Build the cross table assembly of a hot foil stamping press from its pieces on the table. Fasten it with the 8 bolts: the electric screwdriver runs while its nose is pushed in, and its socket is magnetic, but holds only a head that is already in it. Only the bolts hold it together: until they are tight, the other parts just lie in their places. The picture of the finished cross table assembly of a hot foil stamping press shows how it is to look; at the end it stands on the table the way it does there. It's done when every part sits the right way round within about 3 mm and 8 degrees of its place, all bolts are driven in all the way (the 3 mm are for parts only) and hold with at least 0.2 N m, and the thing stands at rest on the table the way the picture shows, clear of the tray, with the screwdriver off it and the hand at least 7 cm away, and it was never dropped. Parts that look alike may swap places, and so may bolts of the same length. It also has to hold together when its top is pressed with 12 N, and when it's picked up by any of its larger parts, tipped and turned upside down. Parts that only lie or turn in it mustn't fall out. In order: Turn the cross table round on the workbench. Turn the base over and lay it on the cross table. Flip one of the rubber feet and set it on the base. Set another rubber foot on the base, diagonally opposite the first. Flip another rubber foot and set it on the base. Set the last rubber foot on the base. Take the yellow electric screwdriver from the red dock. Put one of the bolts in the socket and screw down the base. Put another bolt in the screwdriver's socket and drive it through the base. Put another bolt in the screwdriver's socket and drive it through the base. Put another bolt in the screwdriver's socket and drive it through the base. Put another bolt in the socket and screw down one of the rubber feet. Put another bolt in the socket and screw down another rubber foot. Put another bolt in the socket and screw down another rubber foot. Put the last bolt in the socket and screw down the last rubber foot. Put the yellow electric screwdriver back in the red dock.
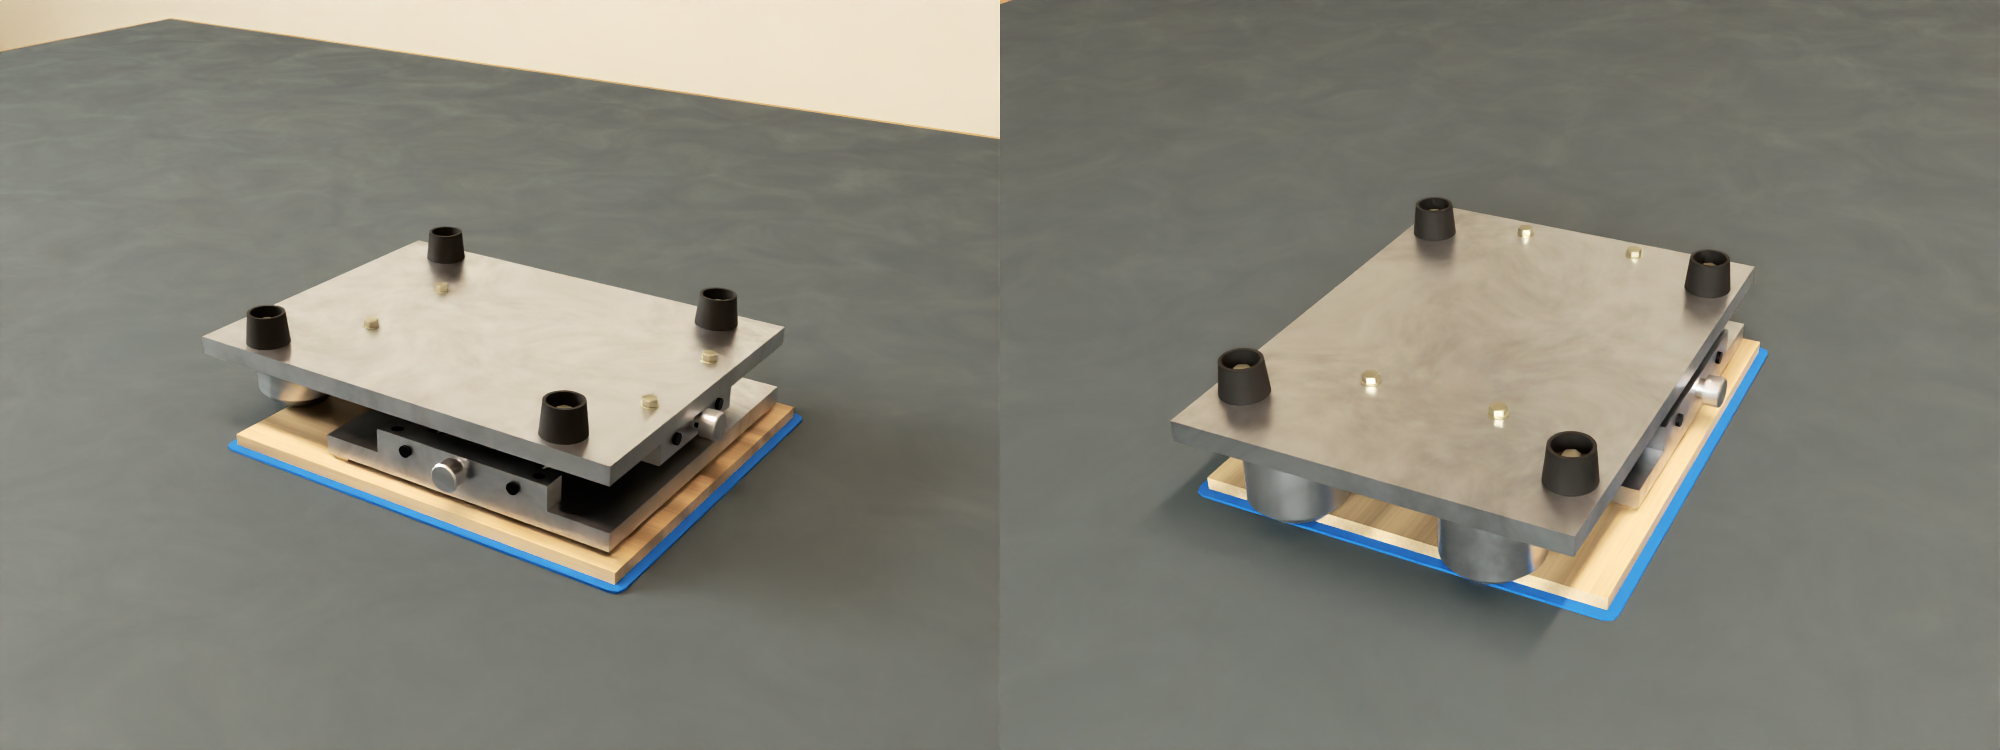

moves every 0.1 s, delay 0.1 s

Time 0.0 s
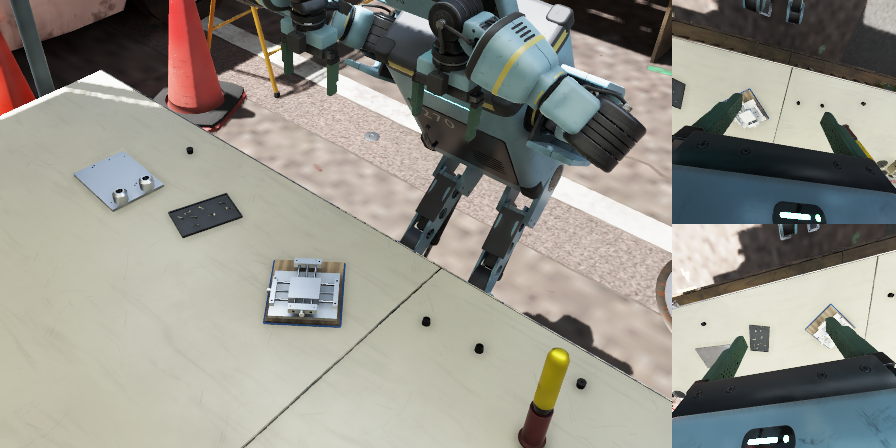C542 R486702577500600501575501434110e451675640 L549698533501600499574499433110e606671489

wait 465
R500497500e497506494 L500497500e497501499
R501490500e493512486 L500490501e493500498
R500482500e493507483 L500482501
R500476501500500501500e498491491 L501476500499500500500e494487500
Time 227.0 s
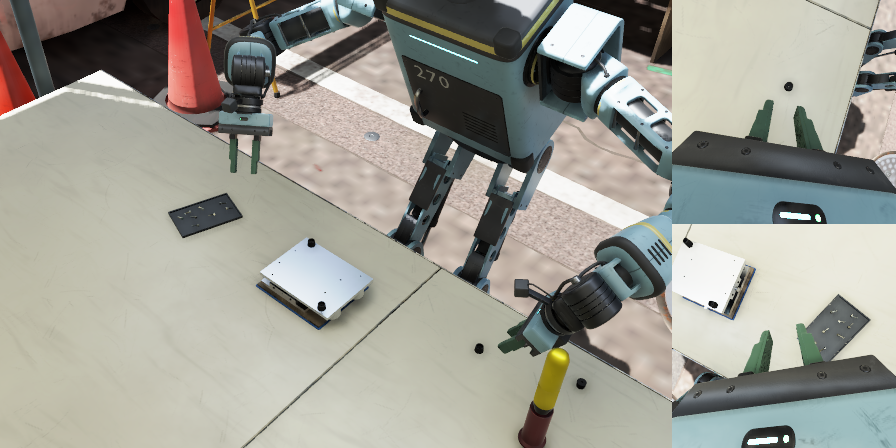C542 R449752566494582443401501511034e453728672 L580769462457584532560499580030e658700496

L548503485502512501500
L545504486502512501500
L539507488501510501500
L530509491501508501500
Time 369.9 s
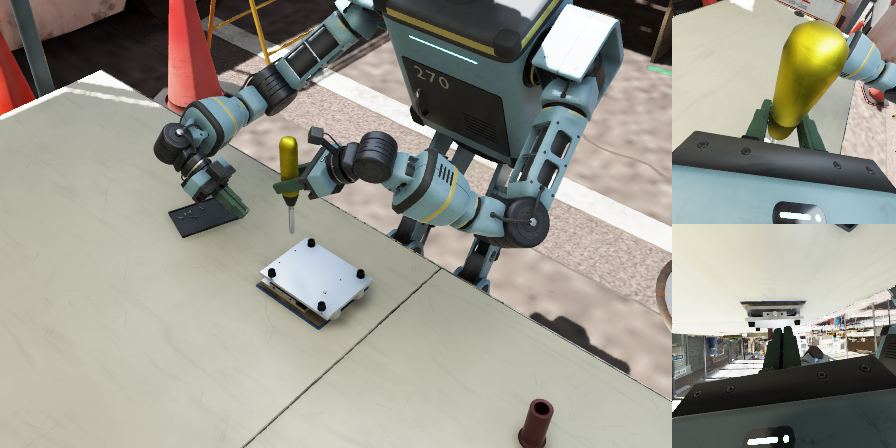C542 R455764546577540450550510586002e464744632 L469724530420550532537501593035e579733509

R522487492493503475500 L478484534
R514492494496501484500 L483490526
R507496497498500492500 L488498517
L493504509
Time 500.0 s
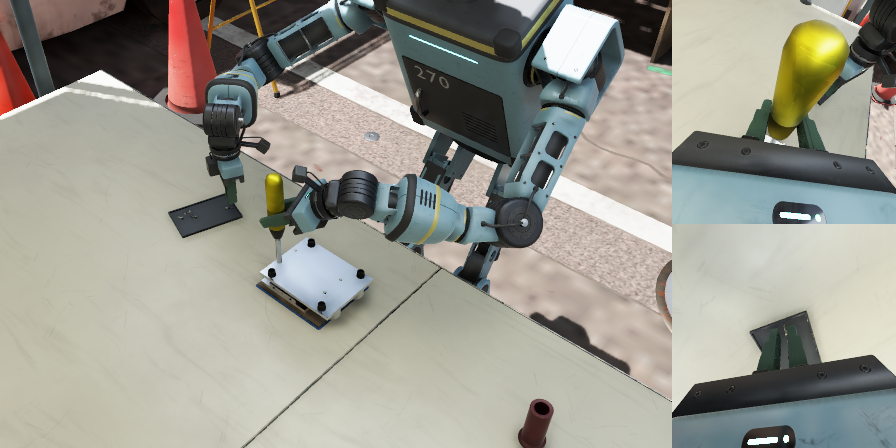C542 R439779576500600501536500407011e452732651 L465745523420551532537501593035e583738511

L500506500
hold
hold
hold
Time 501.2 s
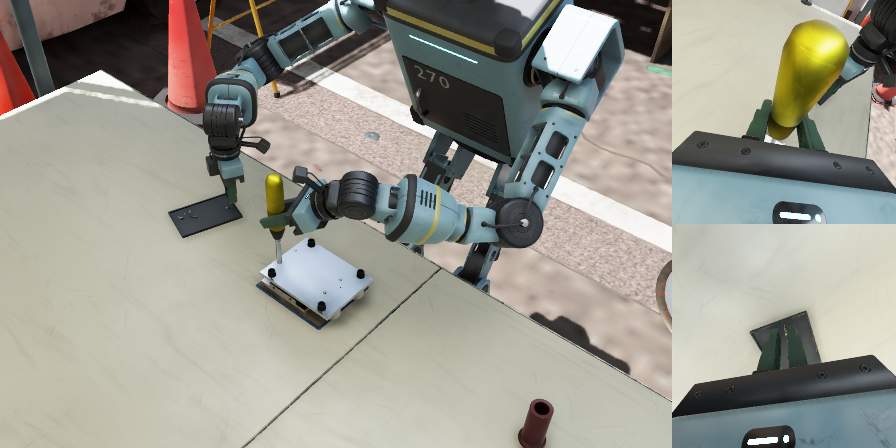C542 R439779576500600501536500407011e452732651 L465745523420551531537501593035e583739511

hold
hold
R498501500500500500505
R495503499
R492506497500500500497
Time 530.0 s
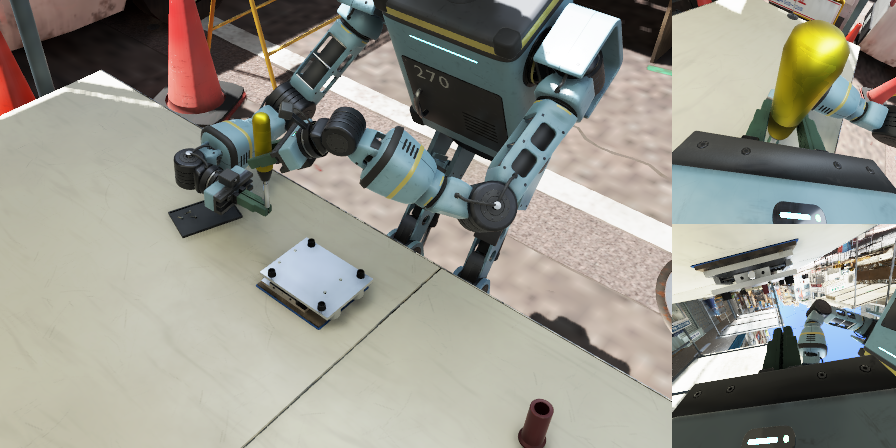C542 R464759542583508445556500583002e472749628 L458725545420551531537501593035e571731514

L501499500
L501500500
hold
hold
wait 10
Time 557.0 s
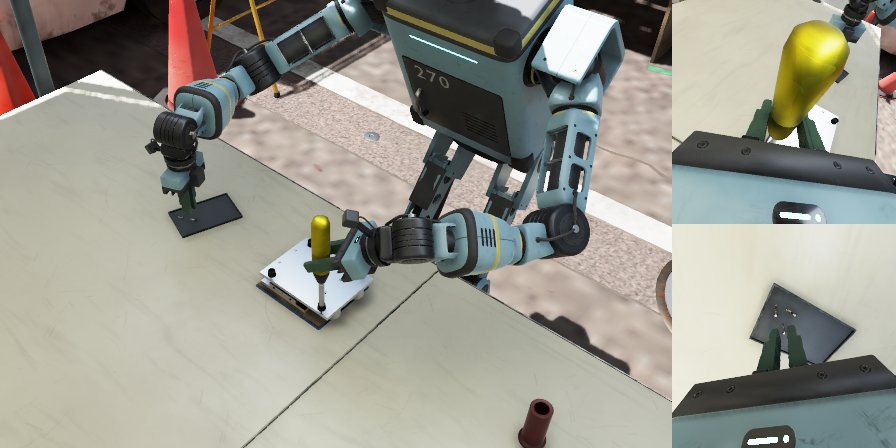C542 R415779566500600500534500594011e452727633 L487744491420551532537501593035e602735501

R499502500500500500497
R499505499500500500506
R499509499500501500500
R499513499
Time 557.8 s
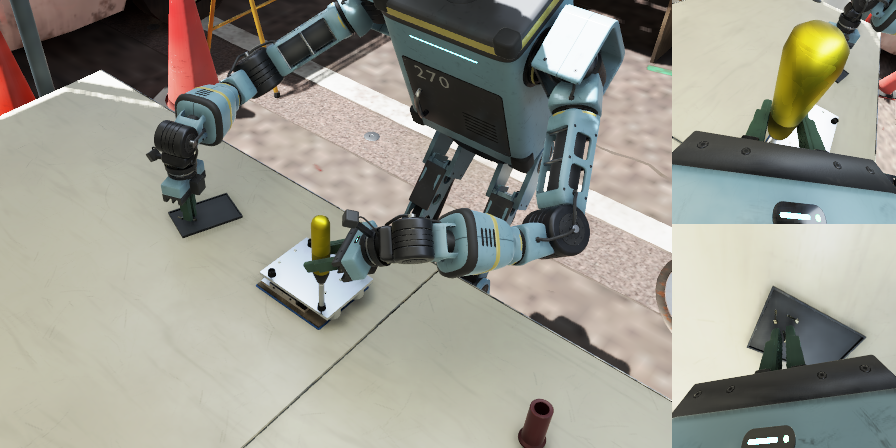C542 R415784565500600500535500594007e453729633 L487744491420551532537501593035e602735501

R499504500
R499502500
R499502500500500500493
R500502500
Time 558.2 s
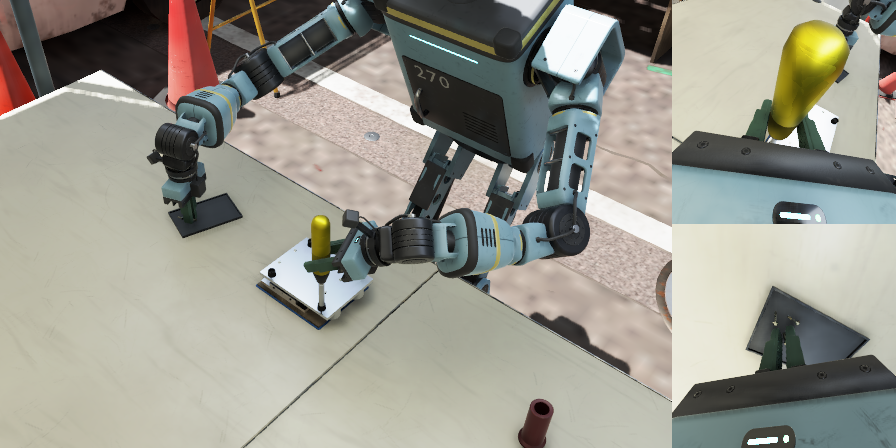C542 R415786565500600500535500594007e453729632 L488744491420551532537501593035e602735501

hold
hold
hold
hold
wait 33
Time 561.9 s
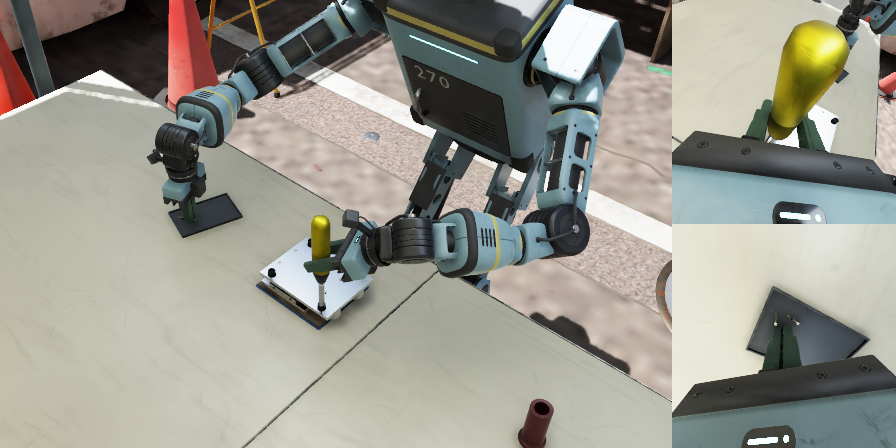C542 R415786565500600500535501594002e453729632 L488744491420551532537501593035e602735501

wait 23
L500505500
R500499500 L500504500
R500496500 L500502499
R502489498499501499500 L500497499
R506483496497501496500 L500491500500500500500
R514479493494501490500 L498484504
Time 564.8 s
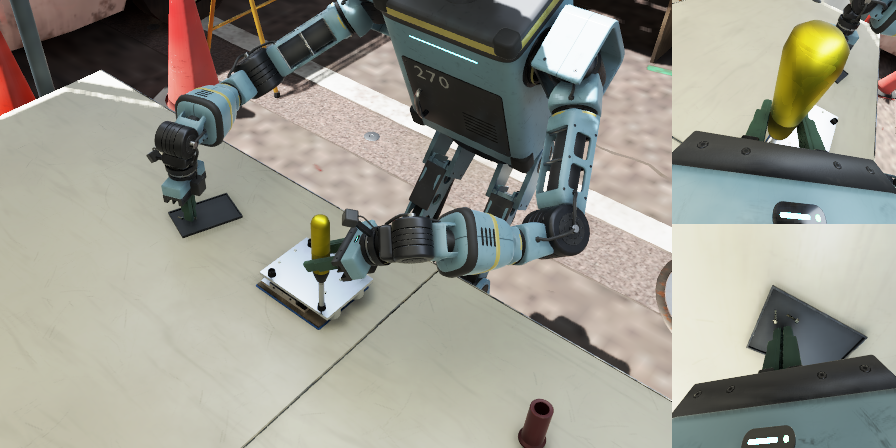C542 R415784565500600499535501594002e453729633 L487743491420551532537500593035e602735500

R523478490490503483500e502503502 L495474509
R535480485485504475500 L490473519
R545484480481505468500 L484477529
R549484476479506464500 L480479537
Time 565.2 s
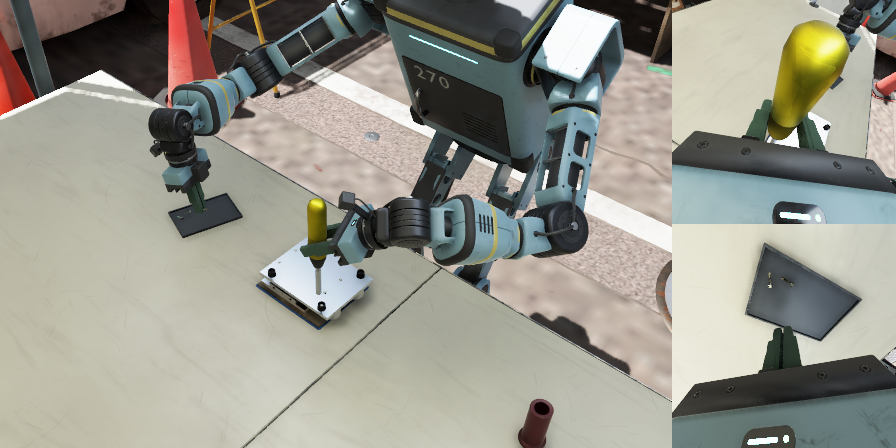C542 R425775561524596485540505592002e453730634 L485735495420551532537501593035e600732499

R550483475479506462500 L478481541
R549483474479505460500 L477483544
R546483474479504460500 L477484544
R540483478482503464500 L478484544
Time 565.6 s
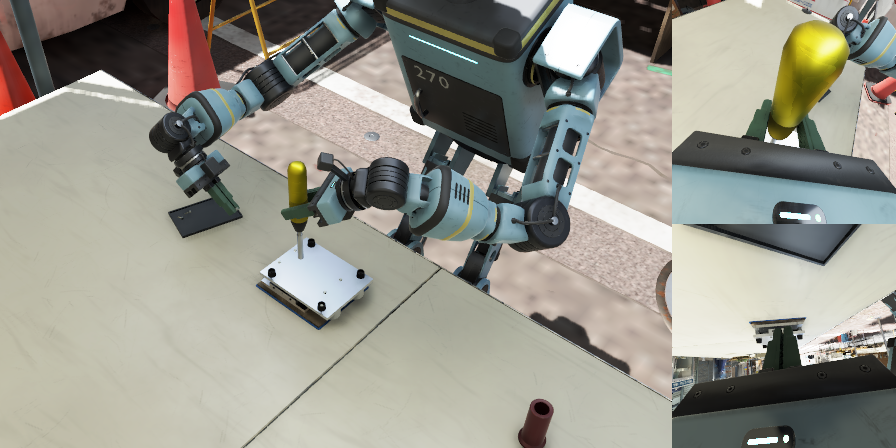C542 R446768550566561457551506586002e460739633 L476727512420551532537501593035e590730501

R535483483485502469500 L479483545
R525486490489501478500e521517490 L479483544
R517491494492501485500 L479484543
R509496497496500492500 L482490538
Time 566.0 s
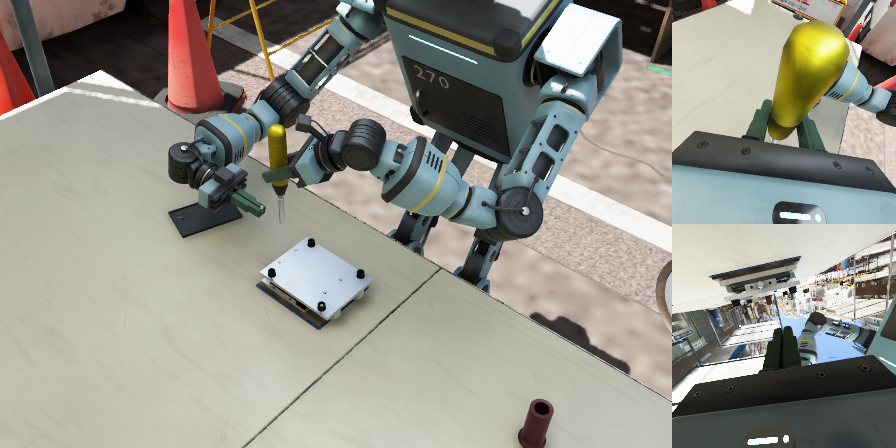C542 R461761543582516445555501583002e469748629 L466720531420551532537501593035e578727506

L485495530
L491502519
L495505510
L499507504
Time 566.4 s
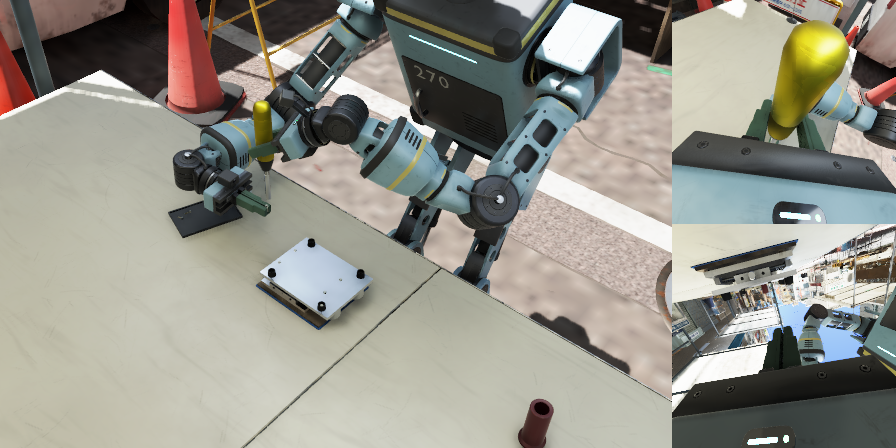C542 R463760542583508445555500583002e471749628 L459718544420551532537501593035e570726511

L500506501
hold
L500501499
hold
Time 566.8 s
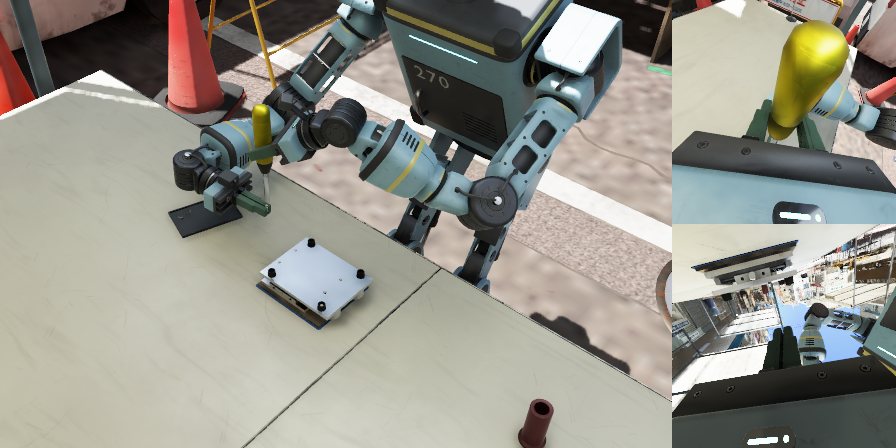C542 R463760542583508445555500583002e471749628 L458721545420551532537501593035e570727512

hold
L501499500
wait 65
L500501500
L500503500
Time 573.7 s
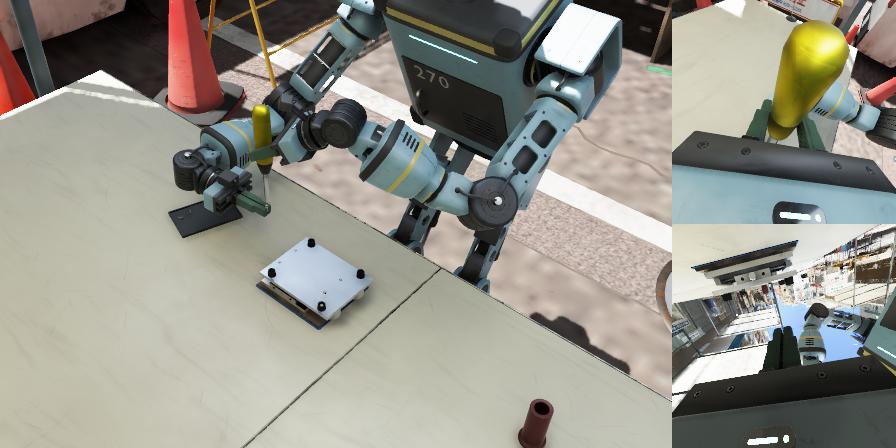C542 R463760542583508445555500583002e471749628 L458721545420551532537501593035e570727512

L499505500
R500499500 L499505500
L499504500
L500504500
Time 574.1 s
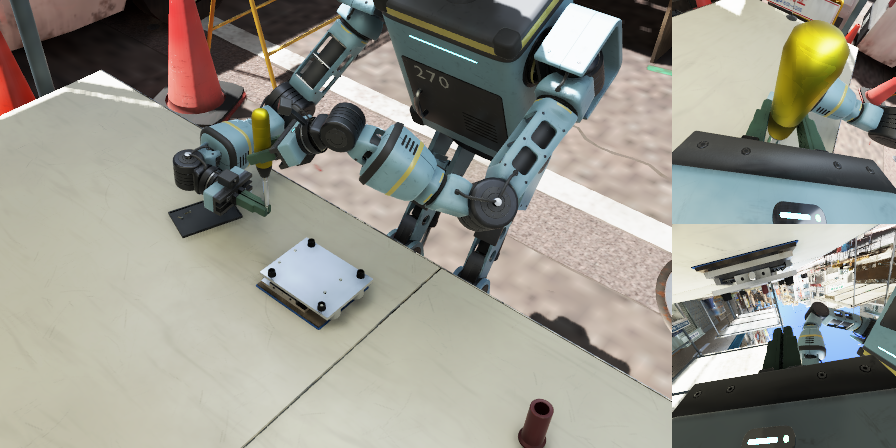C542 R463760542583508445555500583002e471749628 L458723545420551532537501593035e570728512

L500504501
L501504501
L501505501
L501507500
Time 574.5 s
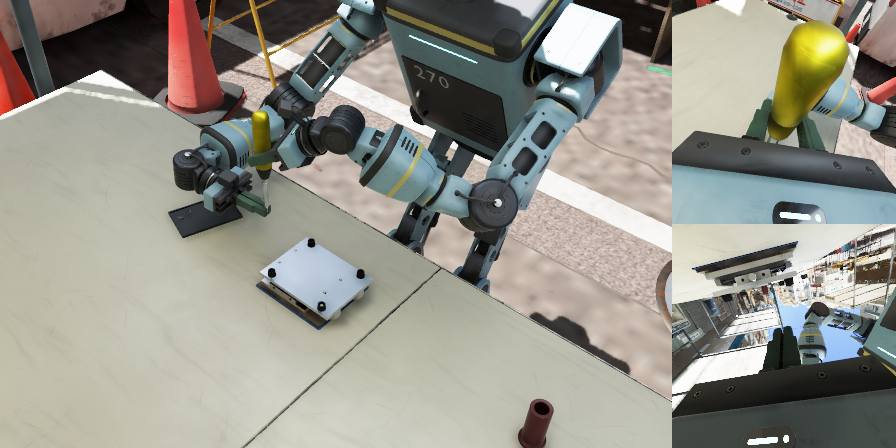C542 R463760542583508445555500583002e471749628 L458724545420550532537501593035e571729513

L500507500
L500507499
hold
hold
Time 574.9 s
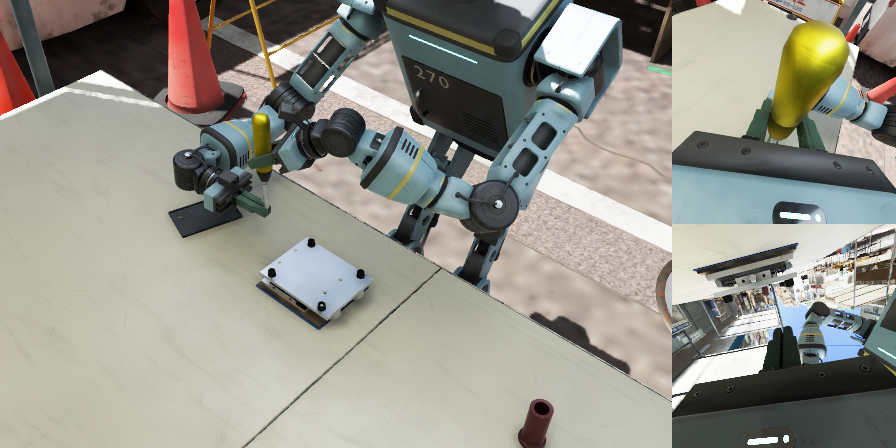C542 R463760542583509445555500583001e471749628 L458726545420550532537501593034e571730513

L500501500
L500499500
L500498500
L500499500
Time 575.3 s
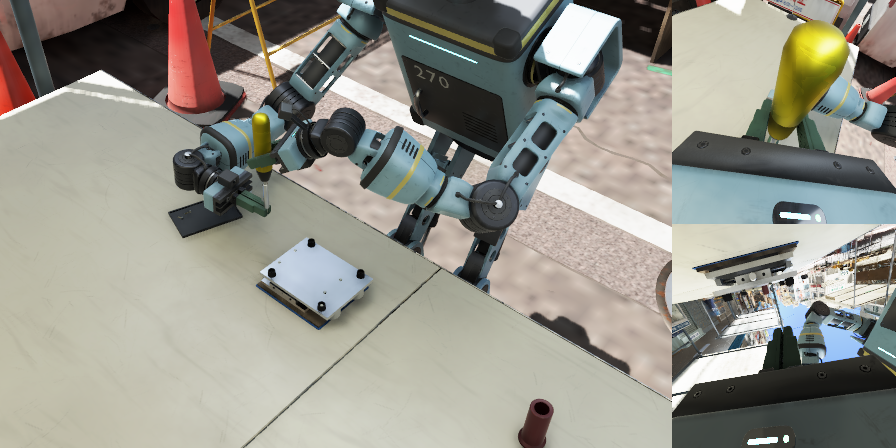C542 R463760542583508445555500583002e471749628 L458725545420550532537501593035e571730513

hold
hold
L500500500
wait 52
R501500500500500500522
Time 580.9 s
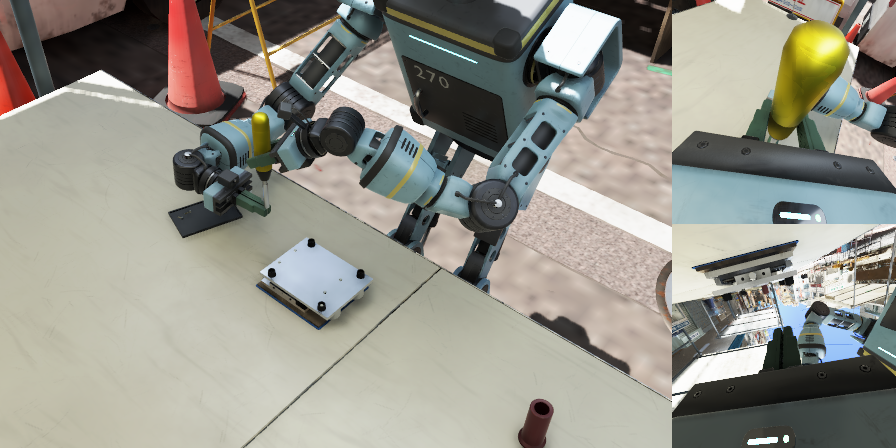C542 R463760542583508445555500583002e471749628 L458725545420551532537500593035e571729513

hold
hold
R500500501
R499500501 L500497500
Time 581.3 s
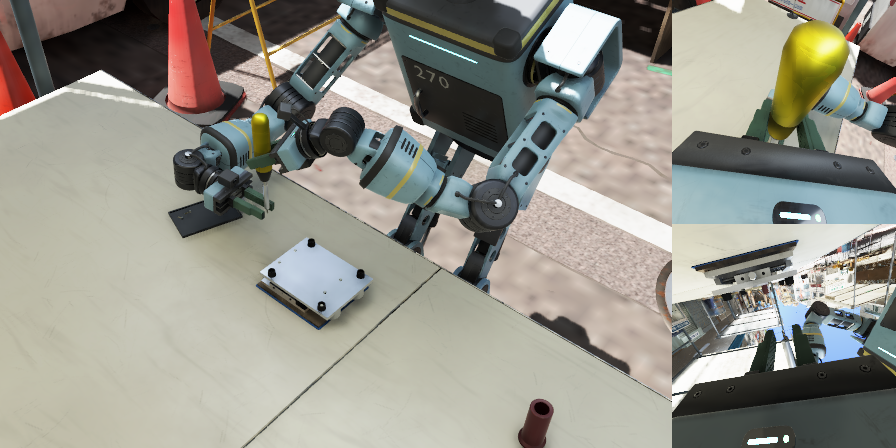C542 R463760542583508445555500583024e471749628 L458725545420551532537501593035e571729513

R496499502 L501494500
R492499505 L503490499
R487500508 L506487497
R482501512500500505487 L513488493
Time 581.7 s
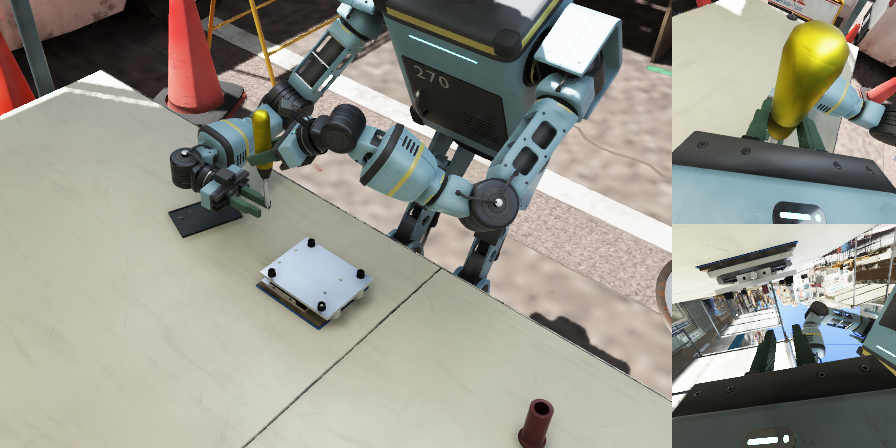C542 R460759544583508445555500583024e470748628 L459722544420551532537501593035e571728512

R476501516500499511500 L522491487
R471505518500497521500 L531497480
R468511517501494531500 L536504474
R466513517502491537500 L538509471
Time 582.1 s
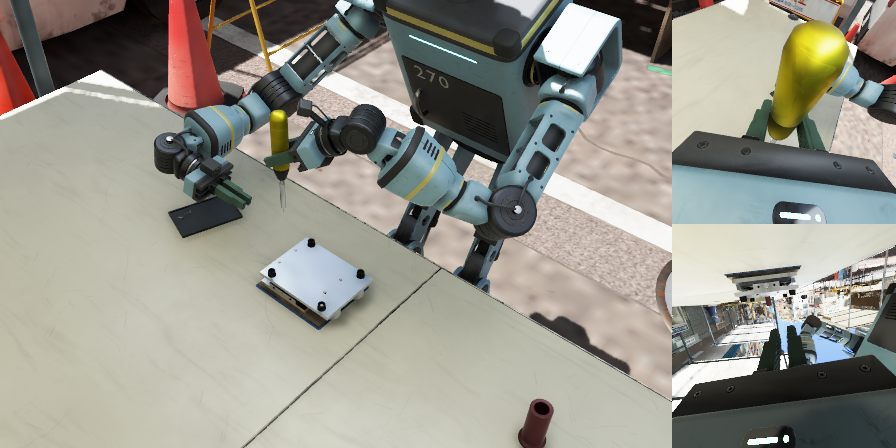C542 R450761550581527447551512585011e464743630 L469720538420551532537501593035e578729507

R463515519503488542500 L540510471
R461516521504485544500 L542510471
R462515522506482542500 L541510472
R461514521508480540500 L540510472
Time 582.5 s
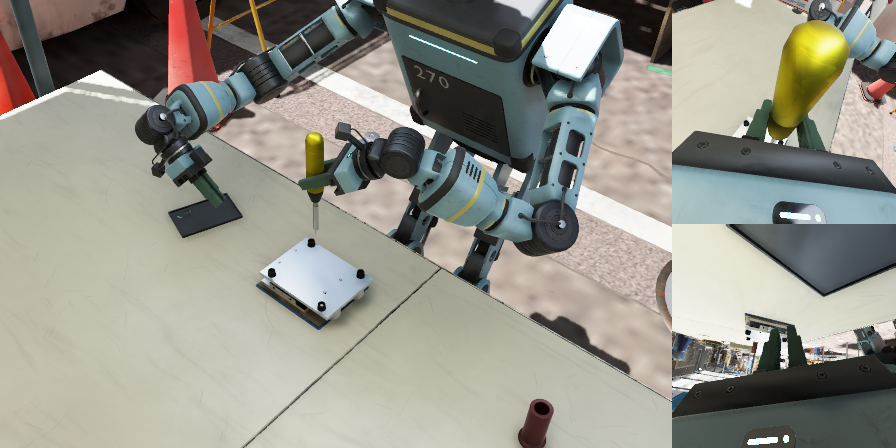C542 R433768558558573463519532593011e455733634 L486725526420551532537501593035e596733501

R460513520511477539500e491485502 L540510472
R463513518512478535500 L536512477
R468513515512480529500 L529514484
R475513513510485522500 L520514490
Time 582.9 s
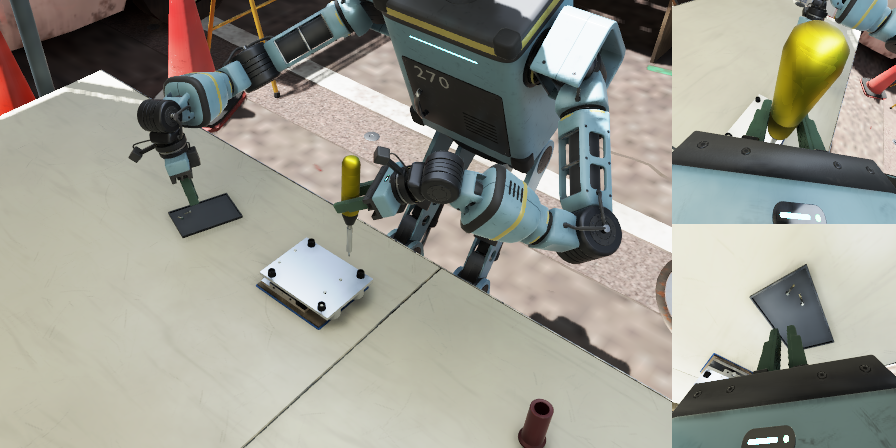C542 R417773566518598489474515595011e451727636 L503730515420551532537501593035e616734498

R484513508507490514500 L511513494
R493512505504495507500 L505511497
R497508502 L502508499
R500505501 L501504500
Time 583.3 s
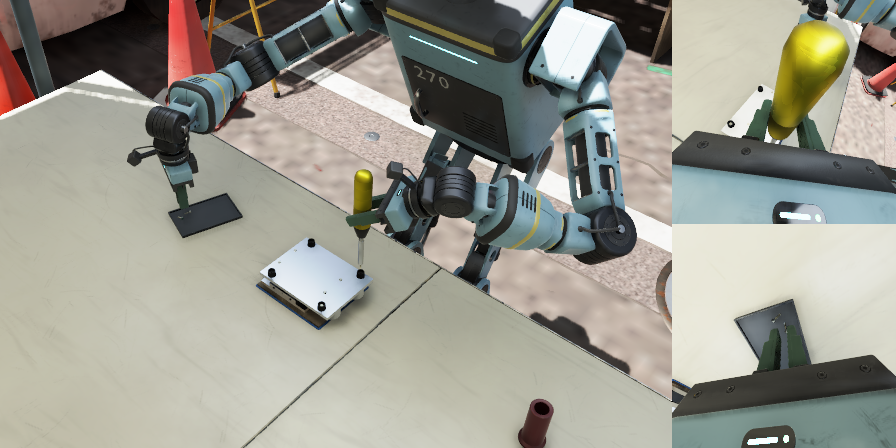C542 R411778569501600499460501591011e450726636 L507736513420551532537501593035e623736499

hold
hold
hold
hold
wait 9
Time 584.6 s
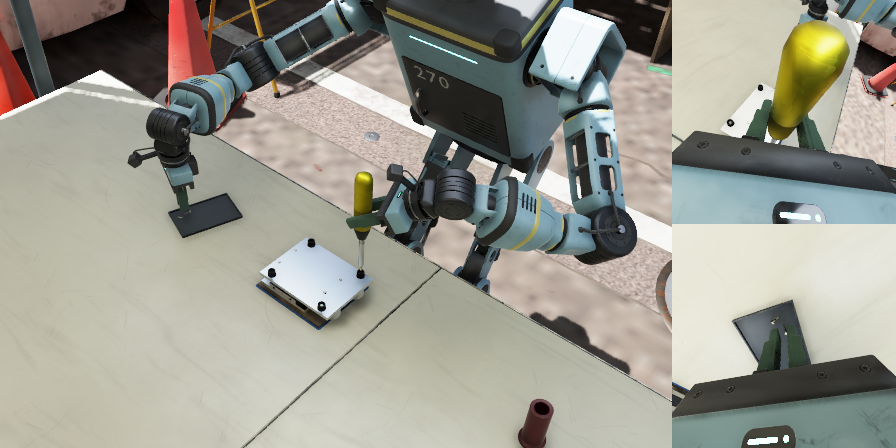C542 R411779569501600499460501592011e451726636 L507736513420551532537501593035e624736500

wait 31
L500500500
L501503500
L501505501
L501505501
L501505501
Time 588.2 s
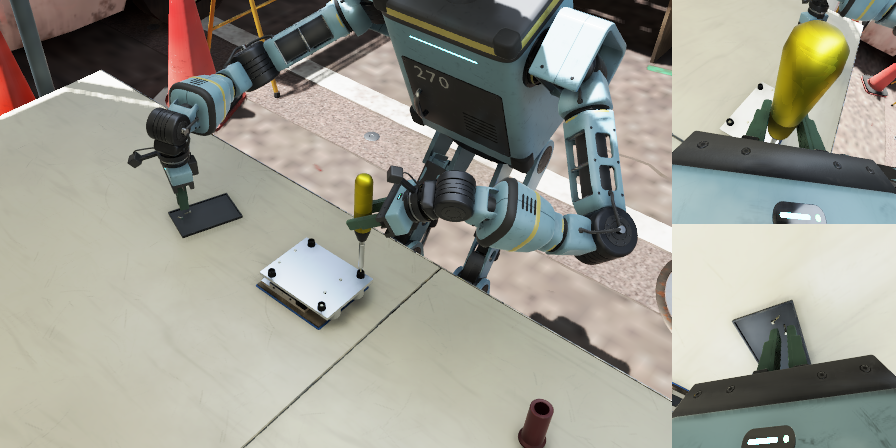C542 R411779569501600499460501592011e451726636 L507738513420551532537501593035e624737500

L500504501
L500503500
L500503500
L499505500
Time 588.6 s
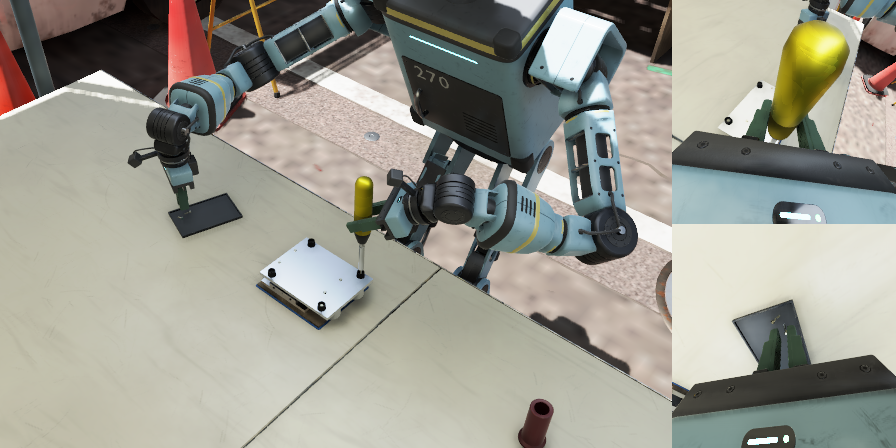C542 R411779569501600499460501592011e451726636 L507739513420551532537501593035e624737500

L499506499
L499506499
hold
hold
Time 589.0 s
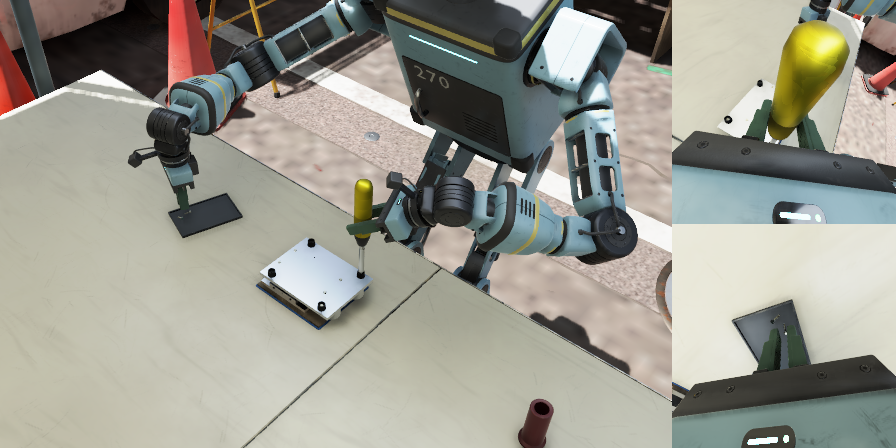C542 R411779570501600499460501592011e451726636 L507741513420551532537500593035e625738501

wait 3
L500500500
L500502500
L500505500
L500507500
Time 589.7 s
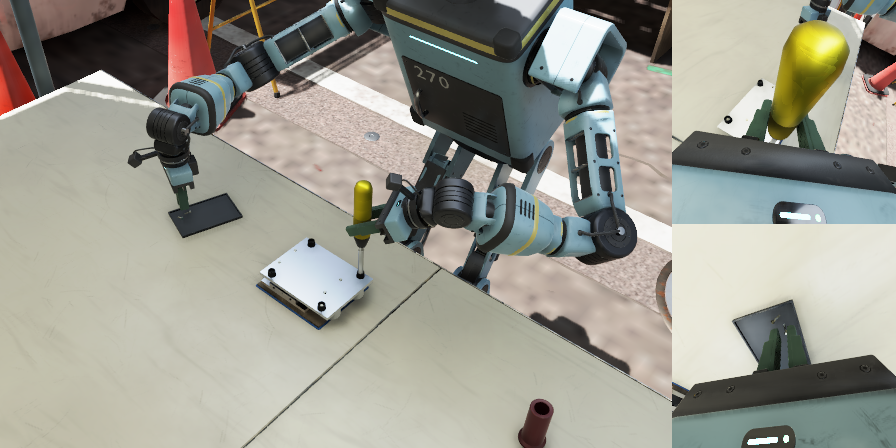C542 R411779570501600499460501592011e451726636 L507742513420551532537501593035e625738501

hold
L500504500500501499500
L500504500
hold
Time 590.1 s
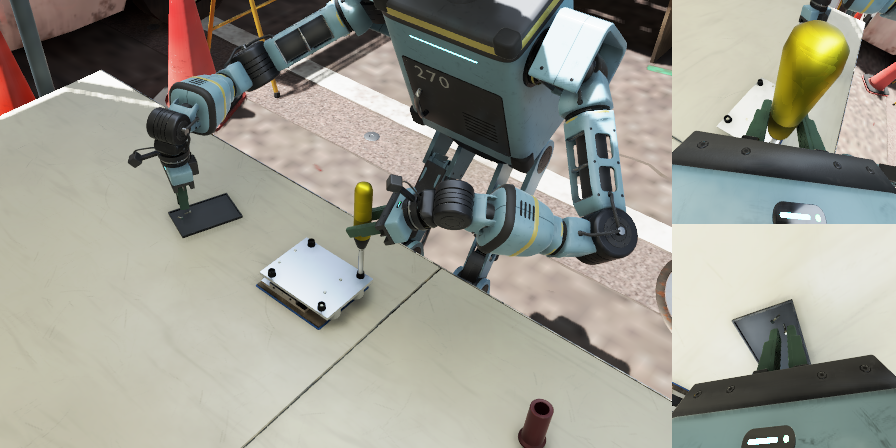C542 R411779570501600499460501592011e451726636 L507742513420551532538501593035e625738501

hold
hold
hold
hold
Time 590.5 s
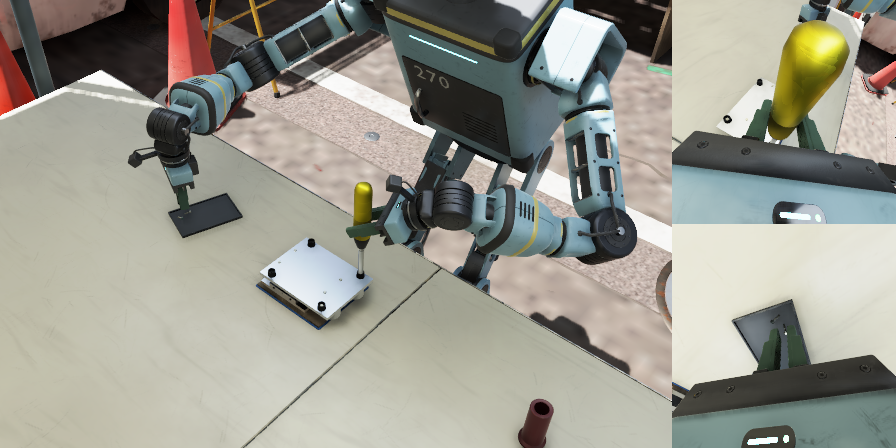C542 R411779570501600499460501592011e451726636 L507742513420551532538501592035e625738501

hold
L500505500
hold
hold
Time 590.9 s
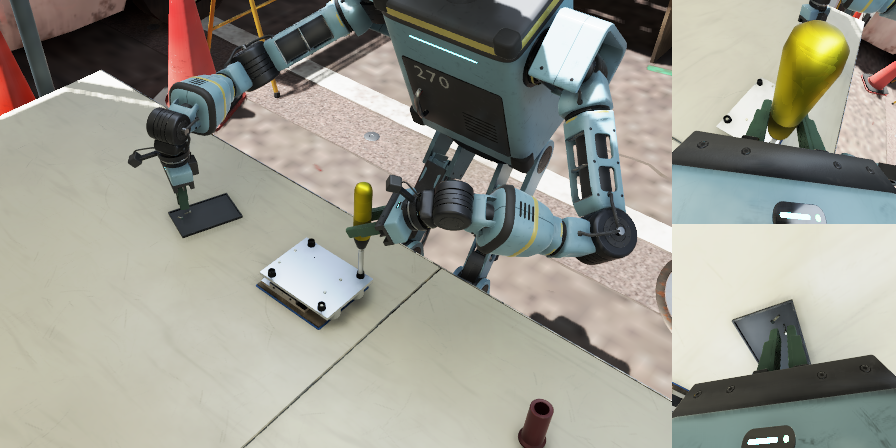C542 R411779570501600499460501592011e451726636 L507743513420551532538501592035e625738501

hold
L500505500
hold
hold
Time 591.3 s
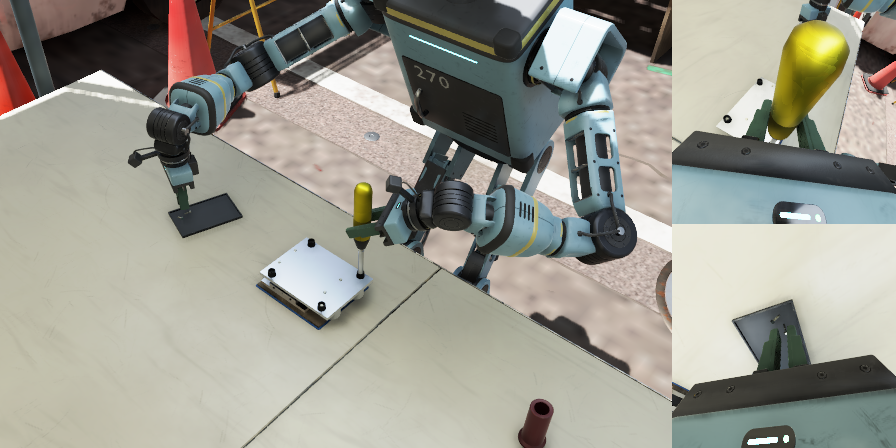C542 R411779570501600499460501592011e451726636 L507743513420551532538501592035e625738501

hold
L500505500
hold
hold
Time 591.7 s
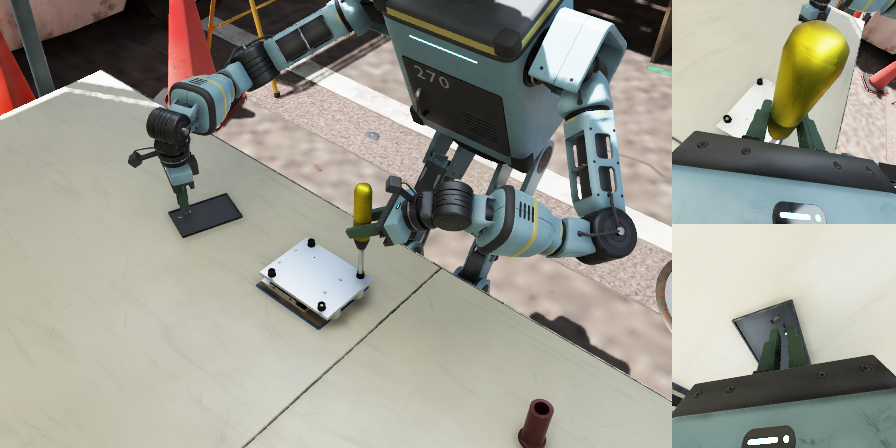C542 R411779570501600499460501592011e451726636 L507743513420551532538501592035e625738501

hold
L500505500
hold
hold
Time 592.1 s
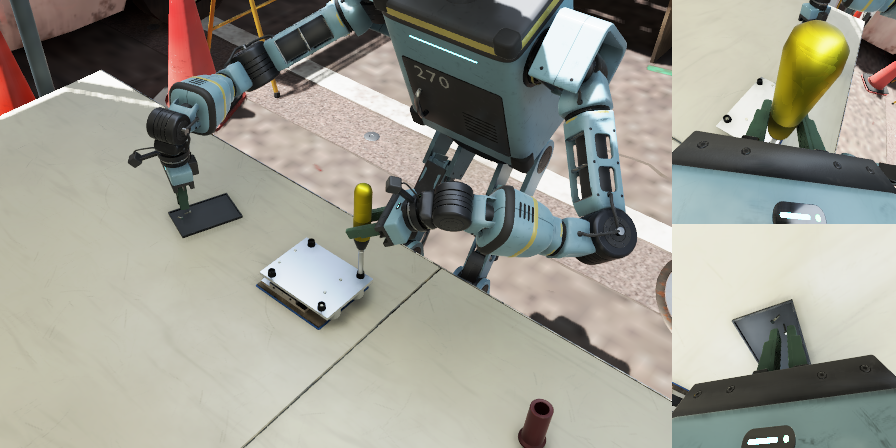C542 R411779570501600499460501592011e451726636 L507743513420551532538501592035e625739501

hold
L500505500
hold
hold
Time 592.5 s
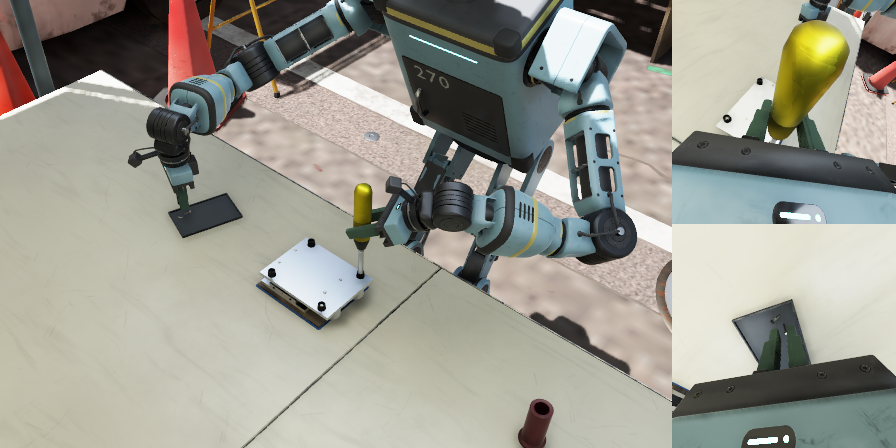C542 R411779570501600499460501592011e451726636 L507743513420551532538501592035e625739501

hold
L500505500
hold
hold
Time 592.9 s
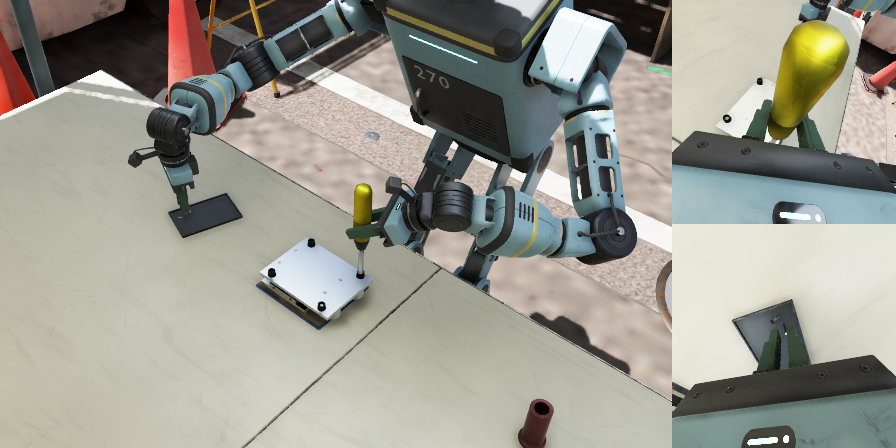C542 R411779570501600499460501592011e451726636 L507743513420551532538501592035e625739502

hold
L500505500
hold
R500501500500500500505
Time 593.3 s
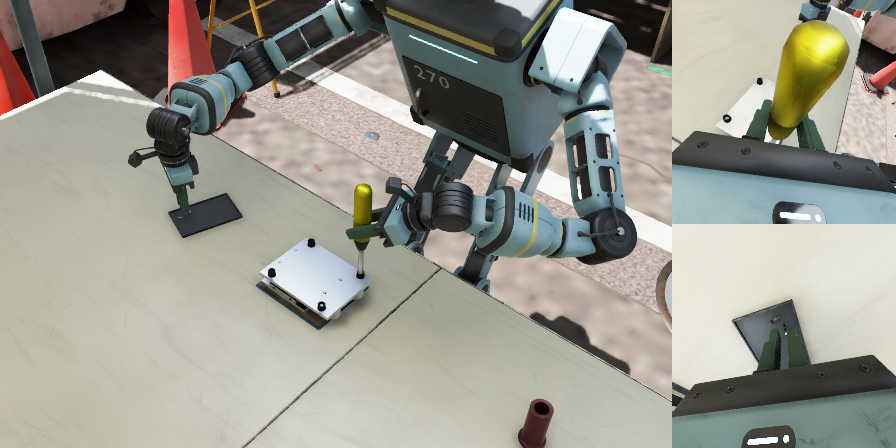C542 R411779570501600499460501592011e451726636 L507744513420551532538501592035e625739502

R503503501
R506506502500501500500 L500505500
R507510503500502500497
R506513503
